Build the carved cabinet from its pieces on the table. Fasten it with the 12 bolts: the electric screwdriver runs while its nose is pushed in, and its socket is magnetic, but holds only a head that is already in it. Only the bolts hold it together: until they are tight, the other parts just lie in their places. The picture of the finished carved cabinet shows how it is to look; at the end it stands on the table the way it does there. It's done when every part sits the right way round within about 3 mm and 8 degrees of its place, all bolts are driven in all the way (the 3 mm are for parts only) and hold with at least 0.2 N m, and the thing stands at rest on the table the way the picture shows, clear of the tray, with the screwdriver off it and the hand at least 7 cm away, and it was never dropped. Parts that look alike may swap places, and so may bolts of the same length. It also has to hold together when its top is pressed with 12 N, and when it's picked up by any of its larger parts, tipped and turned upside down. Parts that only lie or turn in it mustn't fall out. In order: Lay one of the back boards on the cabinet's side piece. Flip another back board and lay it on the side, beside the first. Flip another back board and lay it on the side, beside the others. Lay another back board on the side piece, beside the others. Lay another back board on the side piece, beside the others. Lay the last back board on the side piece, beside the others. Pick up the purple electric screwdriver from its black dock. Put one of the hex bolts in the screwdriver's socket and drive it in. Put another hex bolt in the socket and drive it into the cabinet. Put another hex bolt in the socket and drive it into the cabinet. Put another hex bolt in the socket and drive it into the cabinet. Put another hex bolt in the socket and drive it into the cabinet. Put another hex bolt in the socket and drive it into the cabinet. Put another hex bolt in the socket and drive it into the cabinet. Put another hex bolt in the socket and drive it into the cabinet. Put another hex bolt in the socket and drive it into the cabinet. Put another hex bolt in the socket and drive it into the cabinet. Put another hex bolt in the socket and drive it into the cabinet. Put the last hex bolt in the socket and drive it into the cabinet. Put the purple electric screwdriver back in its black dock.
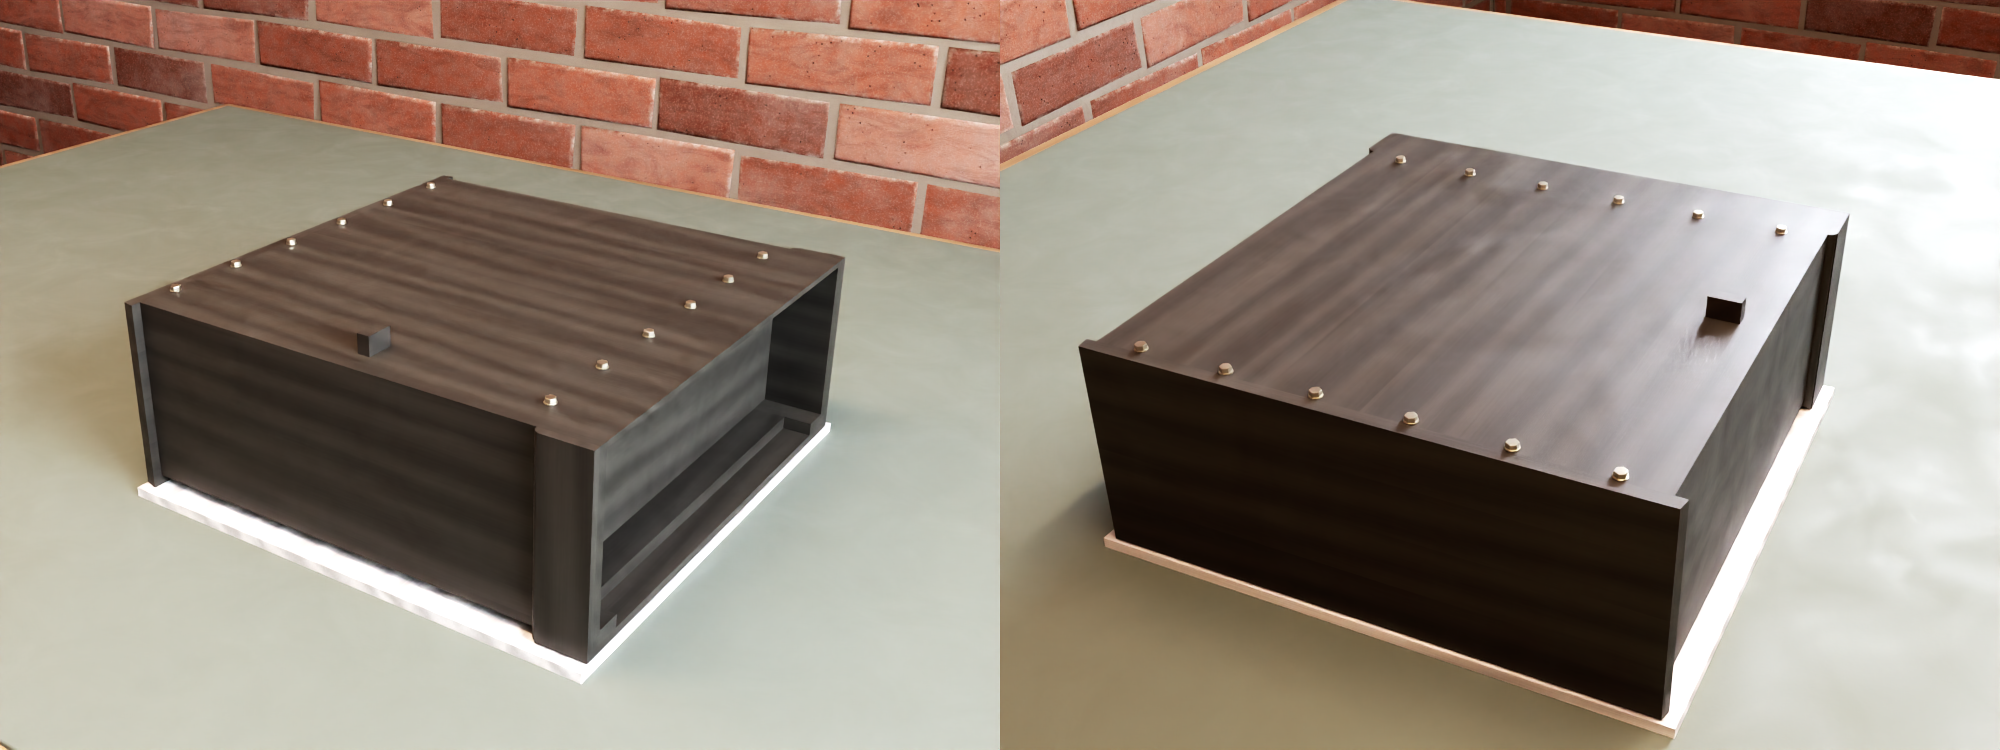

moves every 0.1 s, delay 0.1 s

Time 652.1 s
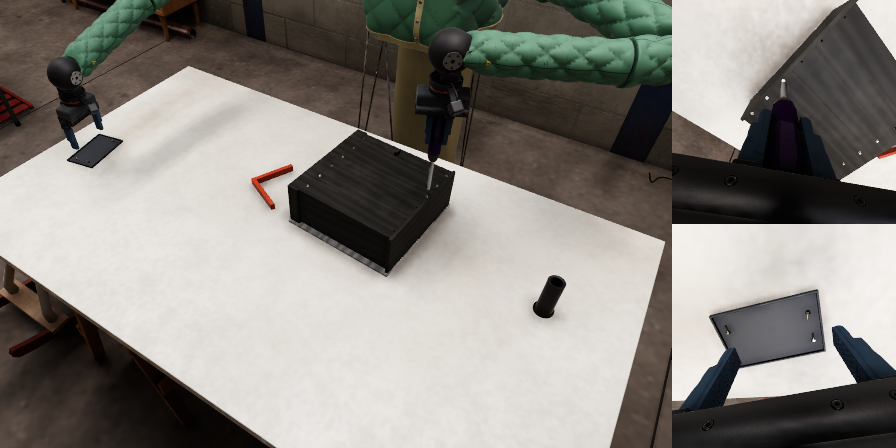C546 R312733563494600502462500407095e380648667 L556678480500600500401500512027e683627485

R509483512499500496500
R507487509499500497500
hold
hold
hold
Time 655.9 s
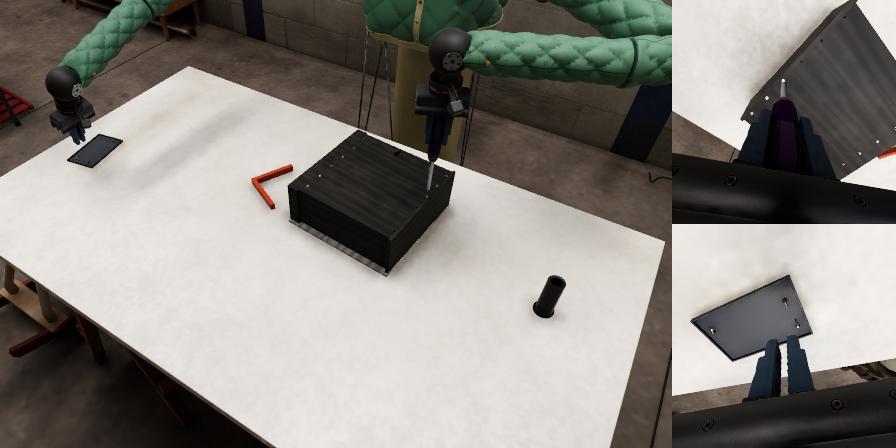C546 R307735557478596516445502417008e381648656 L556678480500600500401500512027e683627485

R500523497502502505500
R500514500
R501506500
hold
hold
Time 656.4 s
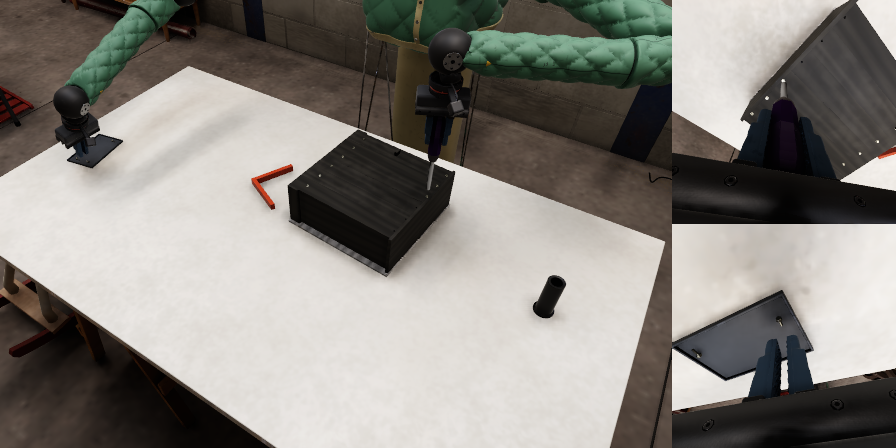C546 R306744556473594520442501418008e383653650 L556678480500600500401500512027e683627485

hold
hold
hold
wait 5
R501501501500497501500
R500504501500494501500
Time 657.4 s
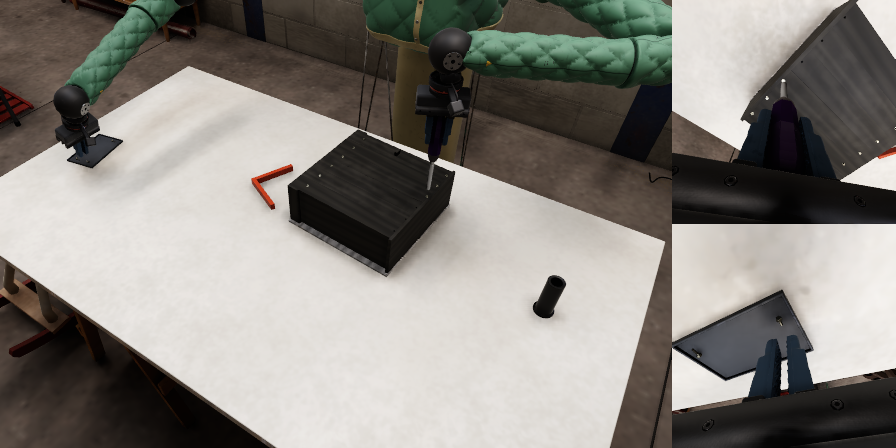C546 R306744556473594520443500418008e383653650 L556678480500600500401500512027e683627485

R500506501500491500500
R500506500499491500500
R501507501499494500500
R501508501
R502506501
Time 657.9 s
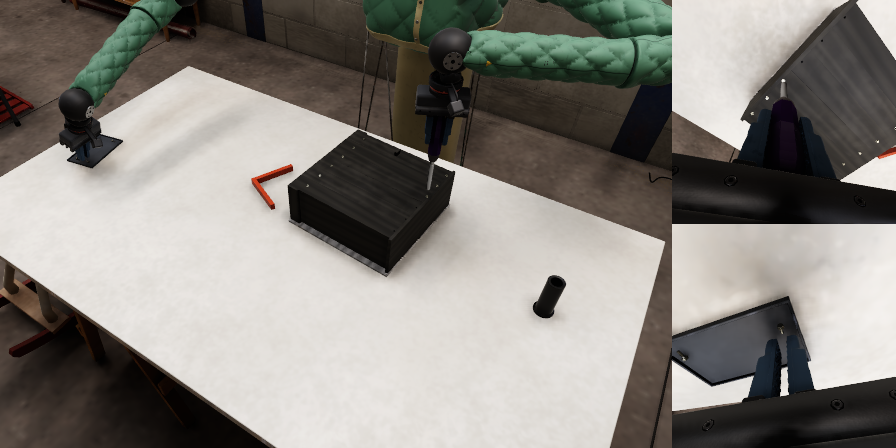C546 R306747556470594516453500412008e383654652 L556678480500600500401500512027e683627485

R502503501
R501500501
R501500501
hold
hold
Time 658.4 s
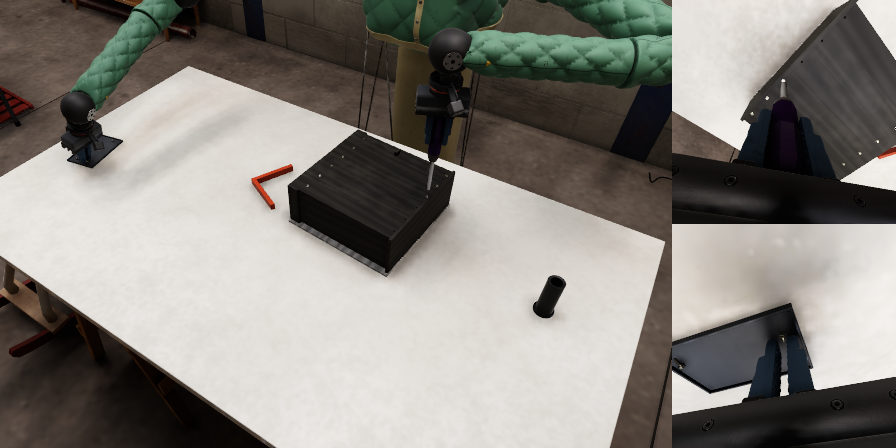C546 R306750557470594515453500412008e383655652 L556678480500600500401500512027e683627485

hold
hold
hold
R501498501500500500492
hold
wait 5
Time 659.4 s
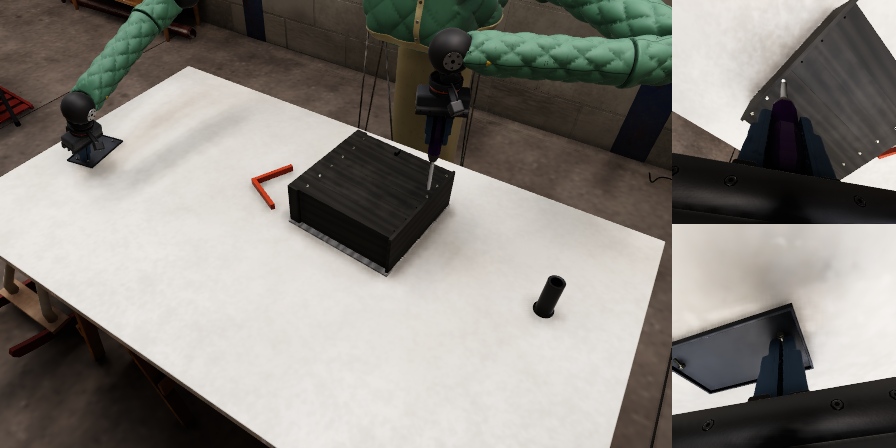C546 R306750557470594516453500412002e383655652 L556678480500600500401500512027e683627485

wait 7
R502496500 L499496501
R509490499 L493490504
R517483498499500499500 L485485508
R529479496497500497500 L473482514e466498481
R539479494494501495500e497495512 L462483520
R550480491492503492500 L455483525
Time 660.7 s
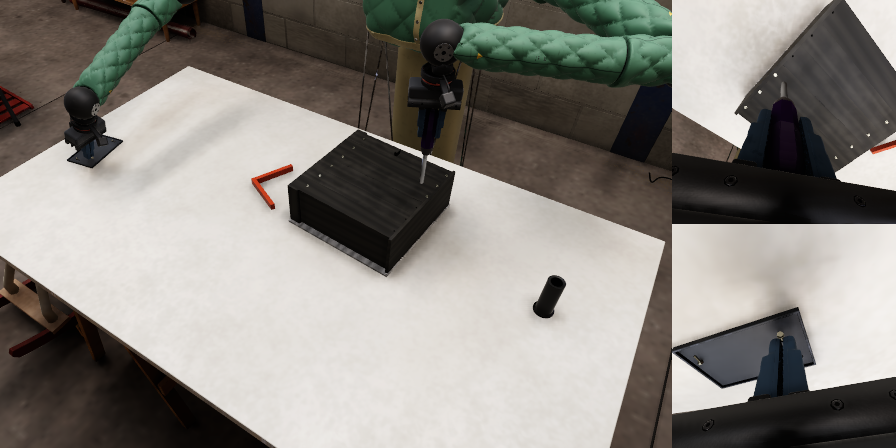C546 R310746556471595515453499412002e382653656 L552675482500600500401500512027e676627481

R554481490490503490500 L455485525
R558485490489503488500 L454490524
R559484491488503488500 L451490523
R558485491488504488500 L452491523
R559486490488504488500 L452491524
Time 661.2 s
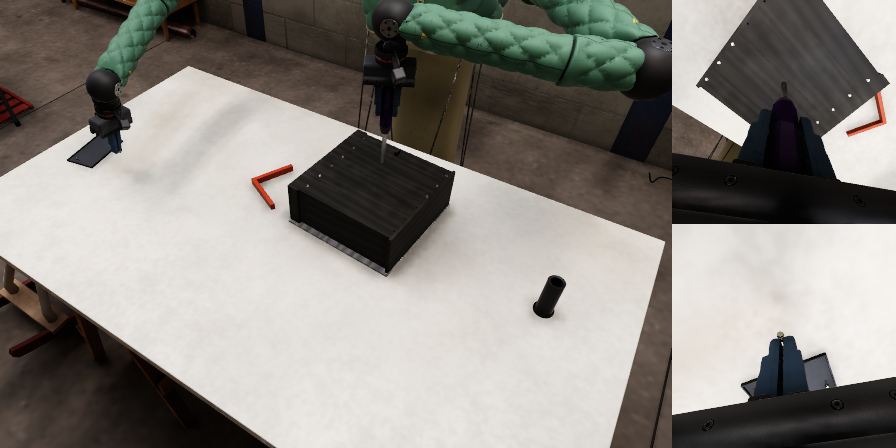C546 R339737550487599498448492415002e381650670 L526668495500600500401500512027e649626471

R559485489489503487500 L450492525
R558486488489503487500 L450493525e435500492
R555486488489503487500e501504507 L451495524
R555486489489503487500 L453495525
R557483488489503487500 L454495527
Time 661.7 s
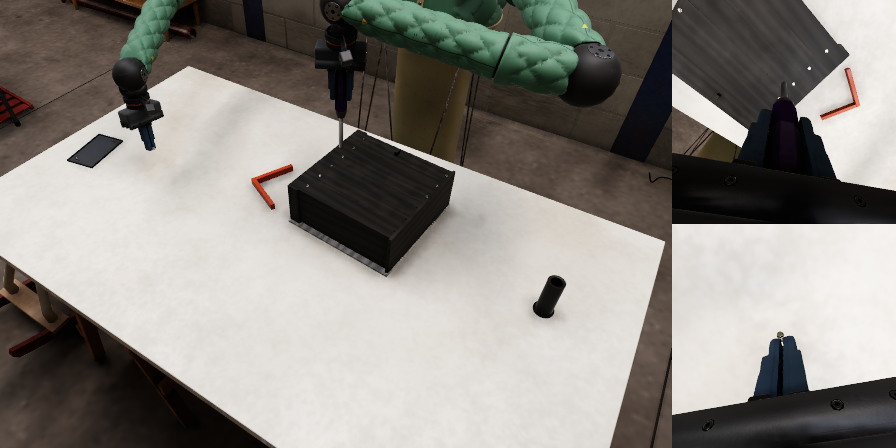C546 R367731545507597479441487420002e382651680 L500665507500600500401500512027e618626466

R558486489490503487500 L456497526
R560486488490503486500 L454497525
R559487487490503486500 L454498522
R560489488490502486500 L457502521
R561489488490502486500 L461505520
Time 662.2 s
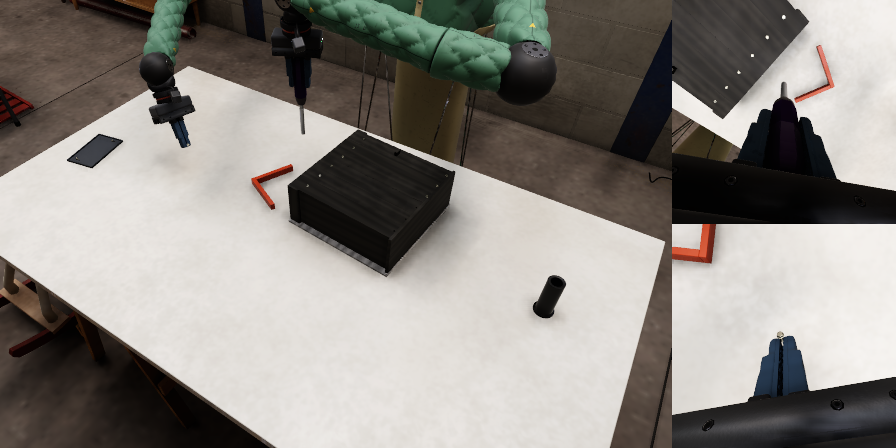C546 R396724538527588461434488426002e383653685 L475665520500600500401500512027e589627469

R560489490490502486500e504513498 L472508516e466505509
R559489492490502486500 L483509511
R559487491491502486500 L494505505
R558487489491502486500 L500501502
R556486488491502486500
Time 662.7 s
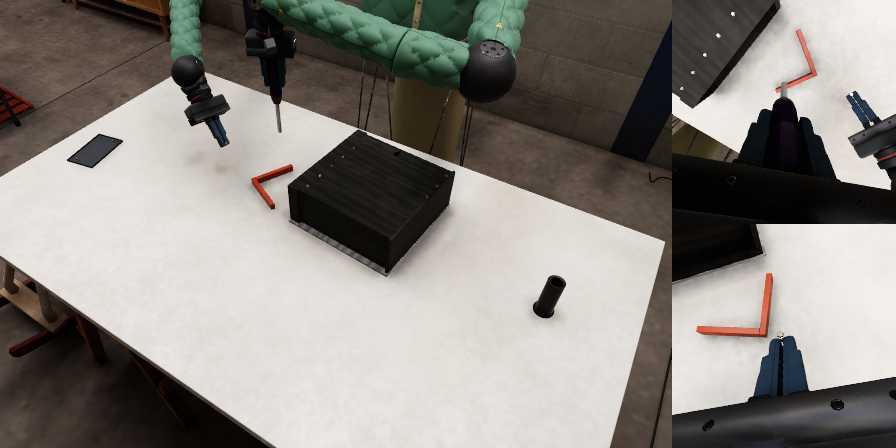C546 R425719533544572446429492430002e385658686 L462669527500600500401500512027e575628472

R556487491492502486500 L501498500
R550488493493501488500
R544488494494501490500
R534491495496500494500
R527495496498500497500e503509487
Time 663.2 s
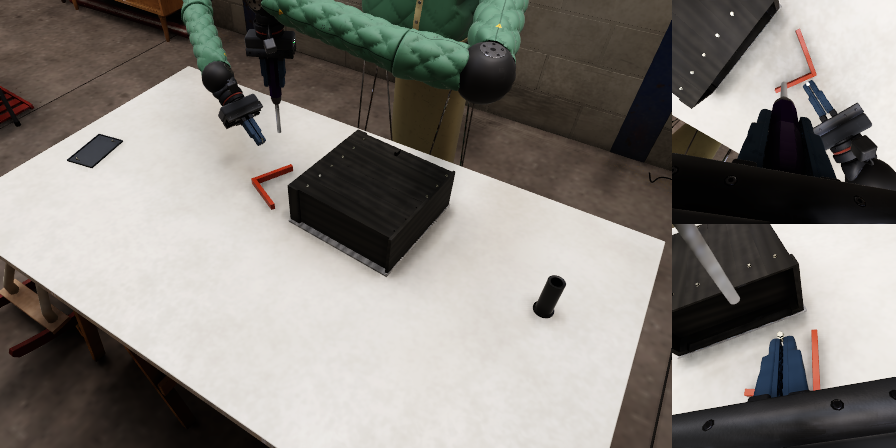C546 R451713528556553437426499433002e388667684 L462669527500600500401500512027e574628472

R515498498
R507498499
hold
hold
hold
hold
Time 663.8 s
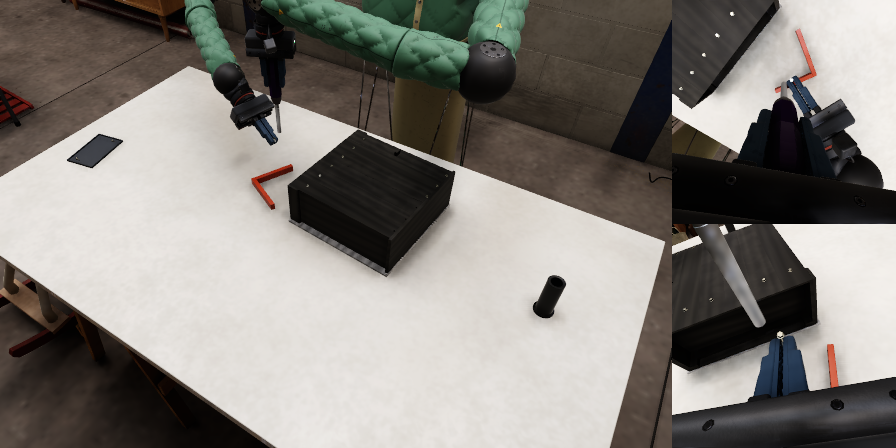C546 R458712527558550436426500433002e388669681 L462669527500600500401500512027e574628472

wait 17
L501499500
L496502498
L492505497
L493505498
L496504499
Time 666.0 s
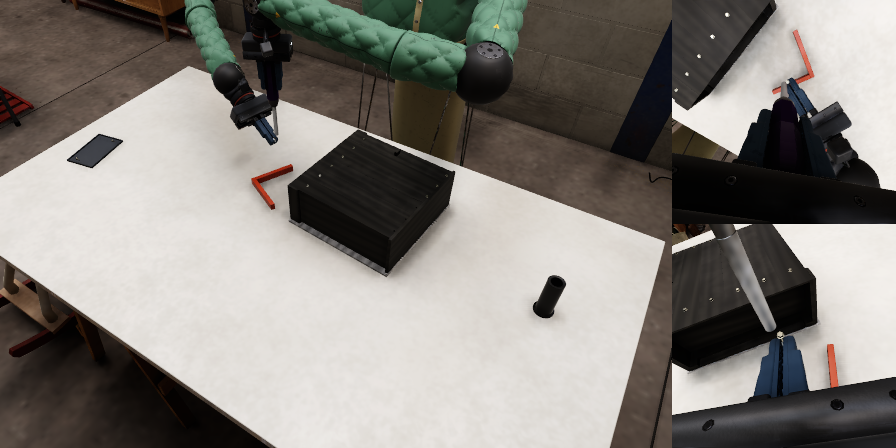C546 R458712527558550436426500433002e388669681 L459671526500600500401500512027e573629473

R502498501 L499502500
L501501501
L502500502
L502500501
hold
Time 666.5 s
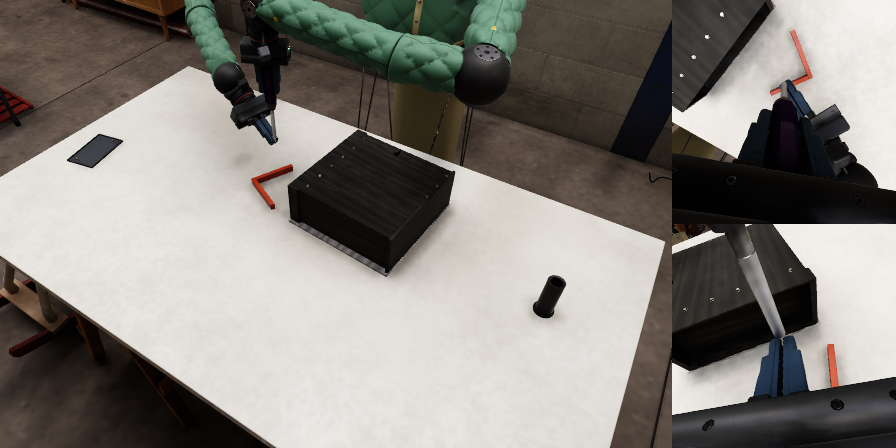C546 R458712527558550436426500433002e388669682 L458673526500600500401500512027e572630473

hold
hold
hold
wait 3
L501498501500492500500
L501498500500483500500
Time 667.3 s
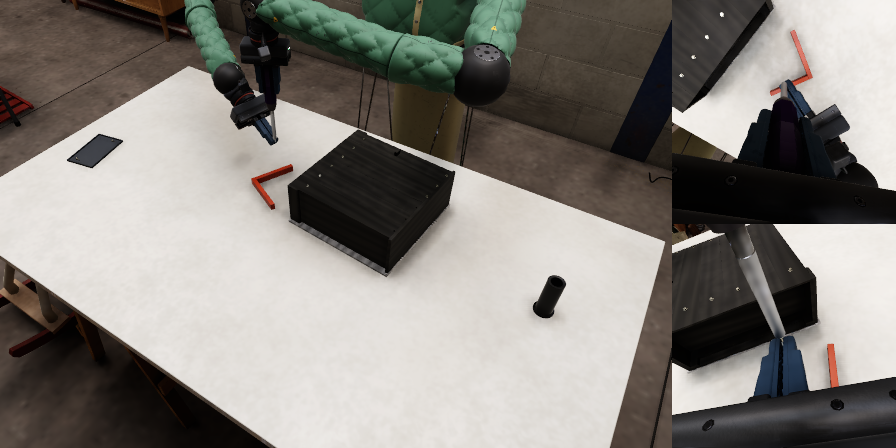C546 R458712527558550436426500433002e388669681 L458673526500600500401500511027e572630473

L501498500500476500500
L501498500500472500500
L501498501500471500500
L501498501500470500500e497504501
L502498501500471501500
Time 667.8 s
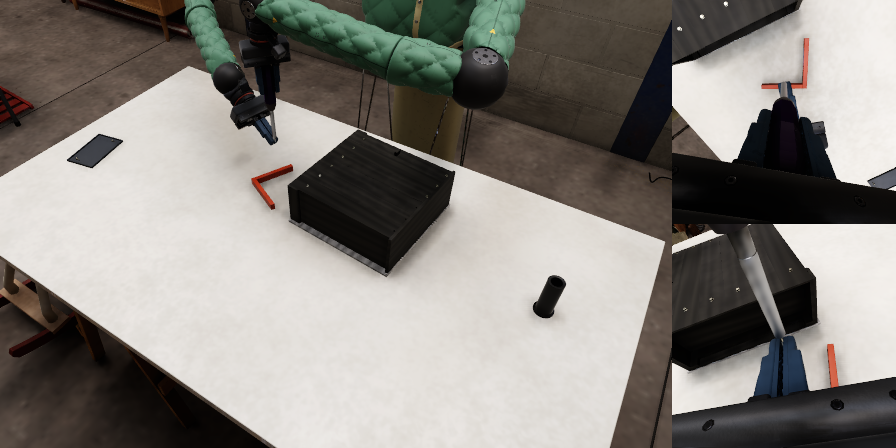C546 R458712527558550436426500433002e388669681 L458673526500600500406500466027e572632474

L502497500500471501500
L501497500500470500500
L501498500500470500500
L501498501500473500500
L501498500500476501500
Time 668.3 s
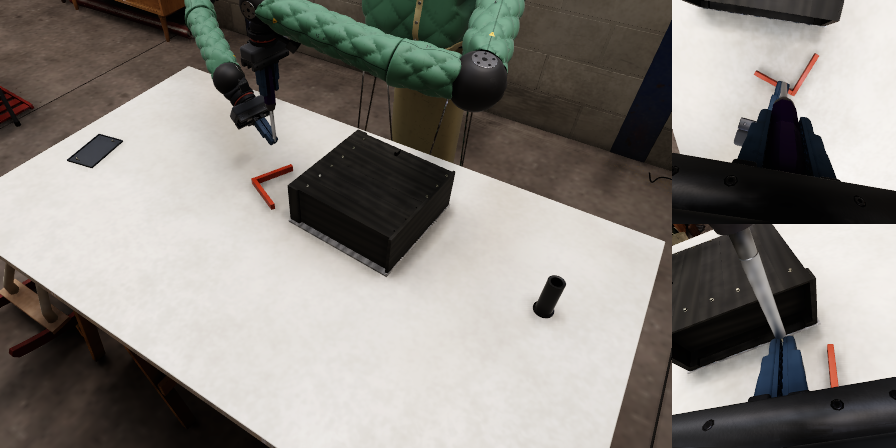C546 R458712527558550436426500433002e388669682 L458673526500600500435500424027e572634474

L501498500500483500500
hold
hold
L502497501499500501500
L502497501
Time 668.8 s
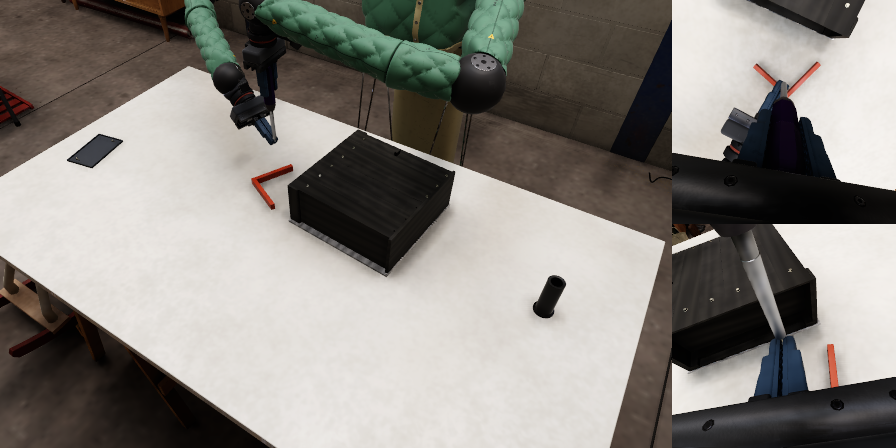C546 R458712527558550436426500433001e388669682 L458673526500600500451500413027e571635474

hold
hold
hold
hold
hold
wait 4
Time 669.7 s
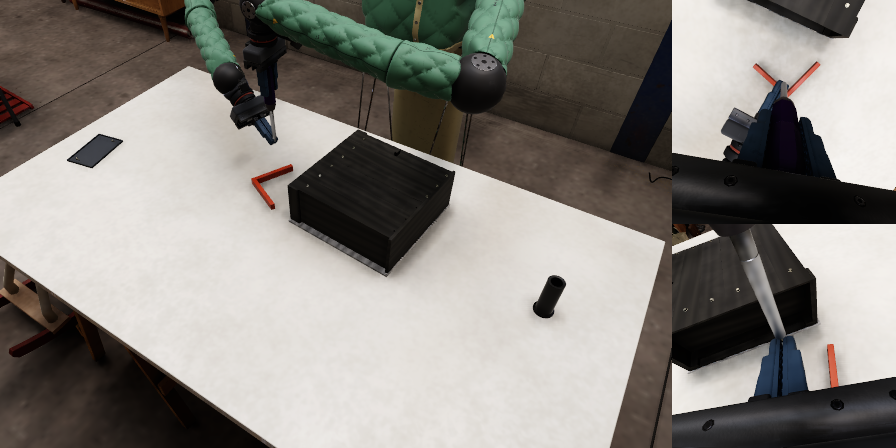C546 R458712527558550436426500433001e388669682 L458673526500600500451500413027e572635474

hold
hold
hold
hold
hold
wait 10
